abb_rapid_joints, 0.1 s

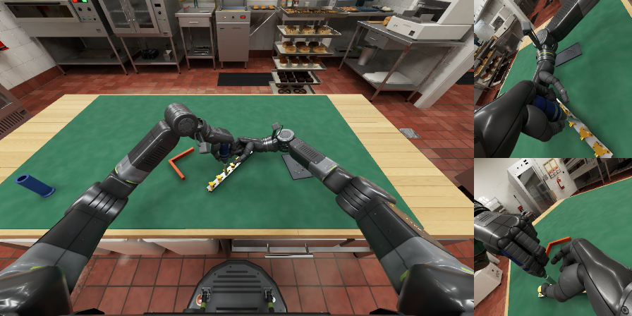R joints 58 22 -61 59 132 -60 -10, 514 24 116, -61 72 -32, 76 65 0, 26, tips 15 18 125, 15 74 125, 7 44 74, -10 40 66, -21 39 60. L joints 55 25 -44 102 60 -81 -7, 496 48 144, 3 0 -100, -50 87 -1, 24, tips 18 -26 124, 24 -66 125, 6 -64 125, -10 -43 56, -22 -42 50. Torso joints 262. Base. Head 0 46. Camera 107 0 588, 65 0 -76, 0 -100 0
T_ROB_R: MoveAbsJ [58.3,21.6,-60.9,59.0,131.5,-60.4,-9.6], vmax, fine, tool0;
T_ROB_R: g_MoveTo 26.1;
T_ROB_R: Set_thumb [15.0,17.8,124.6];
T_ROB_R: Set_index [15.2,74.3,125.3];
T_ROB_R: Set_middle [6.6,43.6,73.7];
T_ROB_R: Set_ring [-10.2,40.4,66.2];
T_ROB_R: Set_little [-21.1,38.9,59.7];
T_ROB_L: MoveAbsJ [55.0,25.4,-43.7,101.8,60.1,-81.2,-6.8], vmax, fine, tool0;
T_ROB_L: g_MoveTo 24.4;
T_ROB_L: Set_thumb [18.1,-25.9,124.4];
T_ROB_L: Set_index [24.0,-66.5,125.4];
T_ROB_L: Set_middle [5.7,-64.2,124.8];
T_ROB_L: Set_ring [-10.2,-43.4,56.0];
T_ROB_L: Set_little [-22.2,-41.8,50.4];
Set_torso [262.1];
Set_base [0.0,0.0,0.0];
Set_head [0.0,45.7];

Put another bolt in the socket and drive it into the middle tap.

T_ROB_R: MoveAbsJ [57.5,21.8,-61.4,62.1,130.6,-58.1,-7.9], vmax, fine, tool0;
T_ROB_R: g_MoveTo 14.6;
T_ROB_R: Set_thumb [16.0,28.8,122.6];
T_ROB_R: Set_index [16.2,62.2,123.3];
T_ROB_R: Set_middle [6.6,43.6,71.7];
T_ROB_R: Set_ring [-10.2,40.4,64.2];
T_ROB_R: Set_little [-21.1,38.9,57.7];
T_ROB_L: MoveAbsJ [55.1,25.4,-43.7,101.8,60.2,-81.2,-6.8], vmax, fine, tool0;
T_ROB_L: g_MoveTo 9.9;
T_ROB_L: Set_thumb [18.7,-59.9,110.4];
T_ROB_L: Set_index [21.2,-49.8,119.2];
T_ROB_L: Set_middle [5.5,-49.4,118.1];
T_ROB_L: Set_ring [-10.7,-42.8,55.6];
T_ROB_L: Set_little [-21.9,-41.8,50.3];
